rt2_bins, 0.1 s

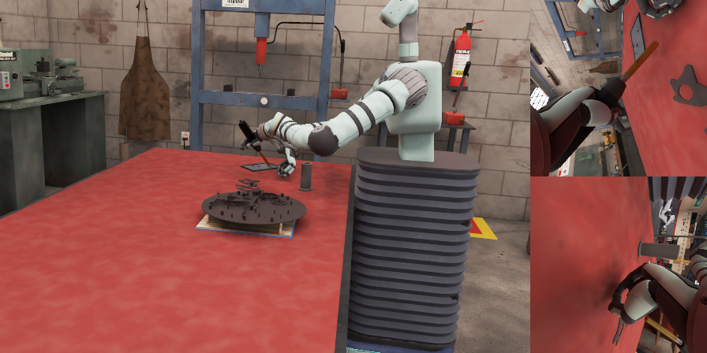R 477 -72 8, 58 32 -75, -59 80 -11, 0, tips 15 34 89, 16 45 91, 6 38 53. L 600 46 129, 75 6 -66, -20 97 -14, 0, tips 15 -58 96, 17 -62 105, 4 -31 101. Base. Camera 215 1853 501, 16 -96 -25, -98 -17 5

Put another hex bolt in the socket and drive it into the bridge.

0 128 128 126 128 128 128 255 128 128 128 128 128 128 128 128 128 125 120 122 126 129 126 255 128 128 128 128 128 128 128 128 128 128 128 128
